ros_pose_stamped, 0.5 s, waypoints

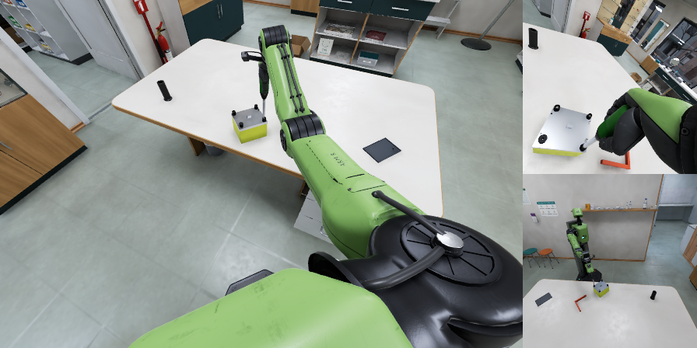R 748 -295 1013, -1 1 -100, 95 -31 -1, 28, tips 15 24 124, 23 67 125, 6 67 126, -10 43 55. Base. Head -22 56. Camera 117 -27 1435, 52 -21 -83, -38 -93 0
pose: {position: {x: 0.7482, y: -0.2954, z: 1.0129}, orientation: {x: -0.810, y: -0.587, z: 0.001, w: 0.007}}
gripper: {position: 0.0281}
thumb: {thumb_x: 0.0155, thumb_y: 0.0239, thumb_z: 0.1243}
index: {index_x: 0.0232, index_y: 0.0671, index_z: 0.1253}
middle: {middle_x: 0.0062, middle_y: 0.0670, middle_z: 0.1258}
ring: {ring_x: -0.0099, ring_y: 0.0429, ring_z: 0.0555}
base: {forward: 0.0000, left: 0.0000, turn_left: 0.000}
head: {pan: -0.385, tilt: 0.977}

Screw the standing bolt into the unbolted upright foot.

pose: {position: {x: 0.7493, y: -0.2980, z: 1.0149}, orientation: {x: -0.810, y: -0.587, z: -0.001, w: 0.003}}
gripper: {position: 0.0132}
thumb: {thumb_x: 0.0191, thumb_y: 0.0560, thumb_z: 0.1132}
index: {index_x: 0.0215, index_y: 0.0490, index_z: 0.1194}
middle: {middle_x: 0.0055, middle_y: 0.0521, middle_z: 0.1193}
base: {forward: -0.0007, left: 0.0000, turn_left: 0.001}
head: {pan: -0.385, tilt: 0.975}
